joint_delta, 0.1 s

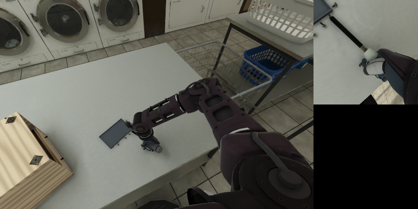R joints 66 31 -114 89 77 -66 131, 371 -102 17, -42 47 -78, 20 -79 -58, 0, tips 30 53 86, 16 30 60, 4 28 60, -8 25 56, -18 24 55. Torso joints 743. Base. Head -26 51. Camera 119 -35 698, 56 -27 -78, -44 -90 0

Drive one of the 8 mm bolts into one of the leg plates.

R487524526490544529451500t499503499i501509484m500508488r498511490l500509483 B500500500 E501500
